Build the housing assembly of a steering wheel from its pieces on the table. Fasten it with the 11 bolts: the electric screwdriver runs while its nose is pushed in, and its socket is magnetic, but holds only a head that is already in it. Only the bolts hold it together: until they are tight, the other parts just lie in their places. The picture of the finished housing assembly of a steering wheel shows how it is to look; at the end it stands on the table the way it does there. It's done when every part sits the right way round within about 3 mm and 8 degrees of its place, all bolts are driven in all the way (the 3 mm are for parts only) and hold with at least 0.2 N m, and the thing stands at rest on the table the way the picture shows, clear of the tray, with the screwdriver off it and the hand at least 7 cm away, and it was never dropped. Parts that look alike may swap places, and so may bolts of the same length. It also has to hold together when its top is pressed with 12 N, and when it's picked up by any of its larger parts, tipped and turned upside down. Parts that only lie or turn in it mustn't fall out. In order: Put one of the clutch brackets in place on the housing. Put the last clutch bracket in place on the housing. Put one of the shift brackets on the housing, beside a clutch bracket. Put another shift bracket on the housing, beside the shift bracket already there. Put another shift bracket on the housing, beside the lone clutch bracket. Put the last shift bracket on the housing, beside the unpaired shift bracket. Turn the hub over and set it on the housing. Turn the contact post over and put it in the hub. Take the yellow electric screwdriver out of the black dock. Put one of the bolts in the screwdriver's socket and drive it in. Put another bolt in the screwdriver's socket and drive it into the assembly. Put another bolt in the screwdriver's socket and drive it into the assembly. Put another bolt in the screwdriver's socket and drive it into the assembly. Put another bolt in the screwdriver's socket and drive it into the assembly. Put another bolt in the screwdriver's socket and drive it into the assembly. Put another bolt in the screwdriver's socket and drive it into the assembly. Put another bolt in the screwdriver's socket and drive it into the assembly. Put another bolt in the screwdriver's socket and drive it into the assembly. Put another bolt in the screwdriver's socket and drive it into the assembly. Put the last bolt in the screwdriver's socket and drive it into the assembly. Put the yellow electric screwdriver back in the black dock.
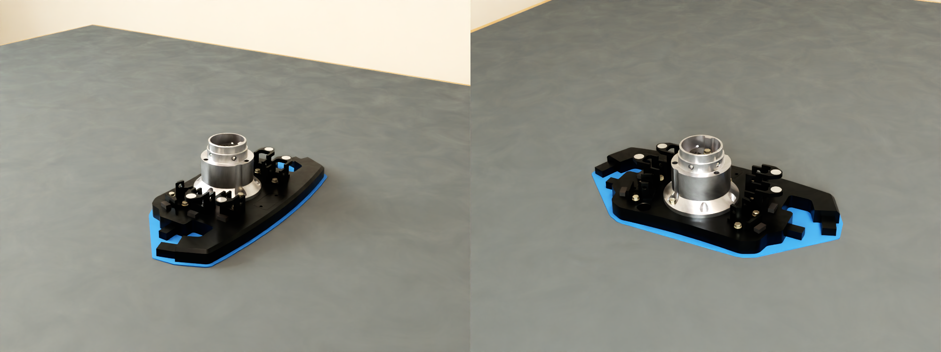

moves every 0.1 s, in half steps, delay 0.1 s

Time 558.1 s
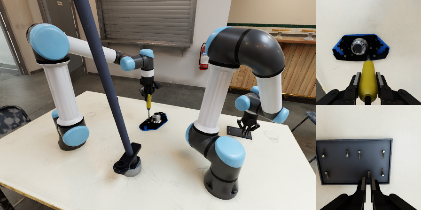C528 R637662460500600500594500465008 L485621494501600501437502422029

hold
L500500500
L500502500
hold
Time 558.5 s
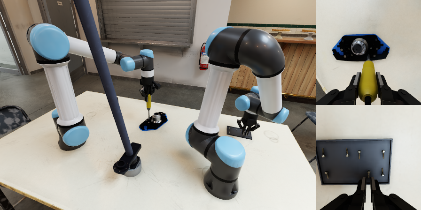C528 R637662460500600500594500465008 L485622494501600501437502422029

hold
hold
L500500500
L500502500
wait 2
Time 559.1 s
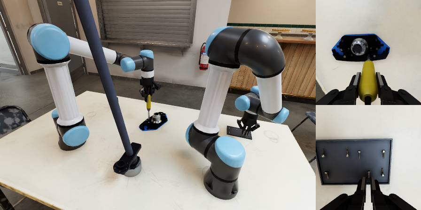C528 R637662460500600500594500465008 L485622494501600501437502422029

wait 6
L500502500
L500506500
L500506500
L500506500
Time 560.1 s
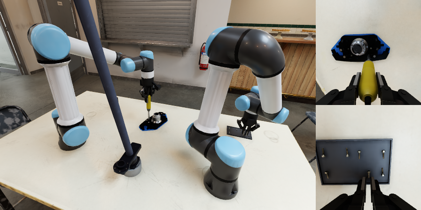C528 R637662460500600500594500465008 L485624494501600501437502422029

L500508500
L500508500
hold
hold
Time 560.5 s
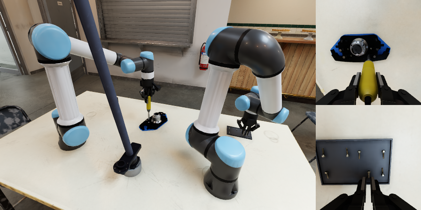C528 R637662460500600500594500465008 L485624494501600501437502422029

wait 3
L500508500
hold
L500508500
hold
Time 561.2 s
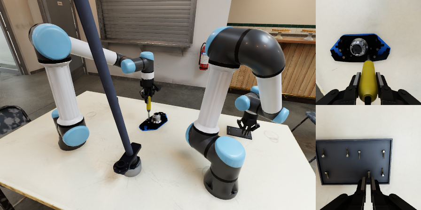C528 R637662460500600500594500465008 L485625494501600501437502422029

L500508500
hold
L498508499
L498508499
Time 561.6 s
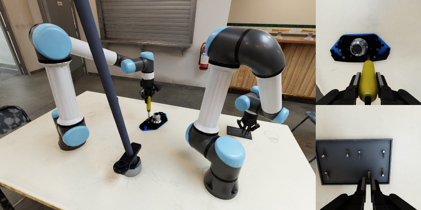C528 R637662460500600500594500465008 L485625494501600501437502422029

L500508500
L500508500
hold
L500508500
